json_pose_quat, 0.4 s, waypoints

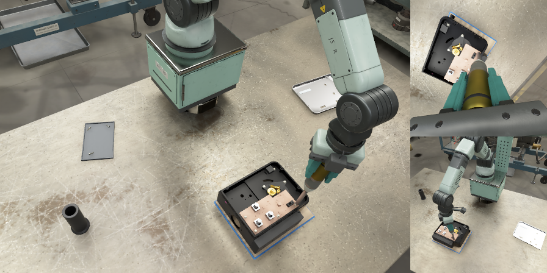R 546 -30 235, 0 0 -100, 77 63 1, 33. Camera 662 -489 829, -46 40 -80, 57 82 8
{"arm": {"position": [0.546, -0.030, 0.235], "rotation": [0.001, 0.429, 0.903, 0.003], "gripper": 0.033}}

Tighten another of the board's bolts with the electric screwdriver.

{"arm": {"position": [0.546, -0.030, 0.244], "gripper": 0.023}}
